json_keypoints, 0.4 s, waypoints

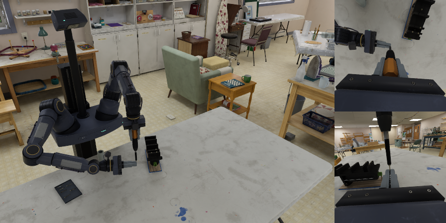R 581 70 126, 42 90 -6, 91 -42 -1, 2. L 587 78 308, 0 0 -100, 31 95 0, 28. Base. Camera 1550 -423 1081, -70 52 -50, 59 81 1
{"right": {"points": [530.1, -39.0, 133.9, 571.0, 74.1, 126.4, 590.6, 64.9, 126.3]}, "left": {"points": [587.4, 78.2, 428.3, 594.3, 100.9, 308.3, 579.3, 55.5, 308.3]}, "base": [0.0, 0.0, 0.000]}

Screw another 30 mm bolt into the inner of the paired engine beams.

{"right": {"points": [530.3, -38.9, 134.1, 571.9, 73.9, 126.9, 590.3, 65.3, 126.8]}, "left": {"points": [587.1, 78.4, 428.6, 582.6, 87.2, 308.6, 590.7, 68.9, 308.6]}, "base": [-0.2, -0.4, 0.000]}
